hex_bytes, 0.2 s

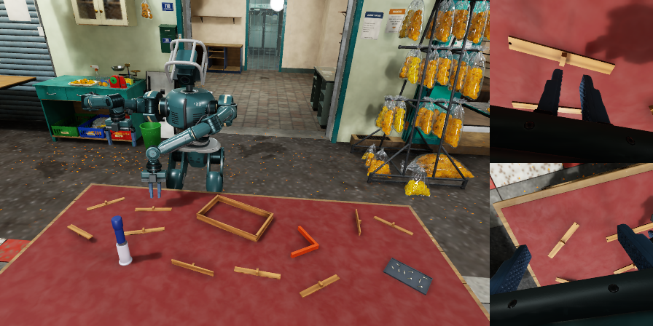R -580 589 1294, 0 100 0, 100 0 -8, 110. L -401 790 1145, 1 97 -24, 100 2 9, 24. Base. Camera 1625, 1 47 88, 100 -3 0

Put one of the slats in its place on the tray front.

8008008008008008000008017888057E67D885EC94800800800
